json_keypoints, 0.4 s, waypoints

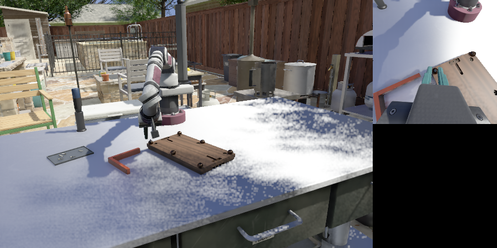R 343 -206 64, -64 13 -75, 19 98 0, 15. Camera 1343 -471 444, -88 37 -31, 40 92 -3
{"arm": {"points": [420.4, -221.4, 154.9, 339.8, -223.2, 64.3, 346.5, -188.9, 64.4]}}

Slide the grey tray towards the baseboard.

{"arm": {"points": [363.0, -287.0, 191.0, 309.7, -294.3, 82.4, 309.9, -259.5, 85.5]}}
